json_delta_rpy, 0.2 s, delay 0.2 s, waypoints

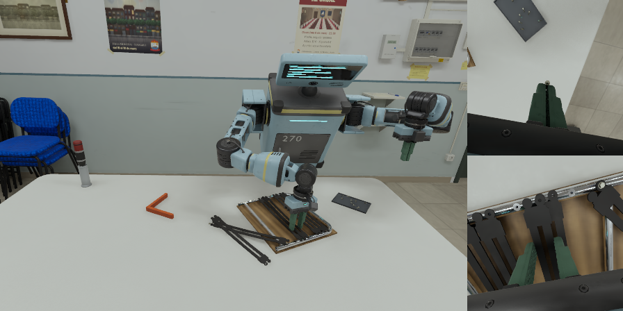R 531 -109 31, 4 -7 -100, 39 -92 8, 27. L 438 299 276, 0 0 -100, 0 100 0, 2. Base. Camera 1355 -376 654, -92 3 -38, 2 100 2

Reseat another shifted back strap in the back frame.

{"right": {"position": {"x": -0.7, "y": 2.0, "z": 5.0}, "rotation": {"roll": 0.5, "pitch": 0.8, "yaw": 0.1}, "grip": 0.16}, "left": {"position": {"x": 0.3, "y": 0.4, "z": -0.2}, "rotation": {"roll": -0.1, "pitch": -0.4, "yaw": 0.3}, "grip": 0.00}, "base": {"forward": -0.3, "left": -0.2, "turn_left": 0.0}}
